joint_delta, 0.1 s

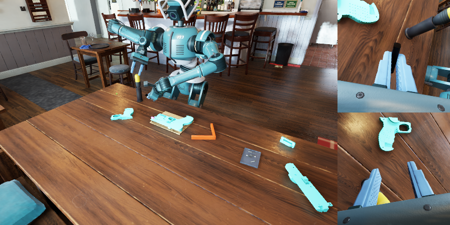R joints 117 39 -110 137 -111 77 40, 394 -118 1008, 53 1 -85, 74 -48 46, 44. L joints 85 40 -107 90 -37 48 134, 452 45 901, -18 -77 -61, -86 -18 48, 9. Torso joints 383. Base. Camera 1280 825 1443, -69 -52 -51, -59 80 -3

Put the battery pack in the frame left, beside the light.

R531620489510574488399500 L551493450519431497531491 T501 B500500500
